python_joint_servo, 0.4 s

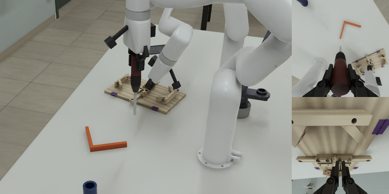R joints 7 15 49 135 -61 43 -60, 373 2 73, 44 -12 -89, 29 96 1, 6. L joints -1 -37 0 132 0 85 42, 353 336 336, 1 -1 -100, 69 -72 1, 34. Camera 65 1464 896, 19 -84 -51, -97 -24 4
right.servo_j([0.115, 0.263, 0.851, 2.357, -1.067, 0.742, -1.044])
right.gripper.move(0.006)
left.servo_j([-0.018, -0.640, -0.008, 2.297, 0.009, 1.477, 0.736])
left.gripper.move(0.034)

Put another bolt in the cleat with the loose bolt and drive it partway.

right.servo_j([0.133, 0.292, 0.832, 2.356, -1.109, 0.743, -1.006])
right.gripper.move(0.000)
left.servo_j([-0.018, -0.640, -0.009, 2.294, 0.009, 1.480, 0.736])
left.gripper.move(0.000)
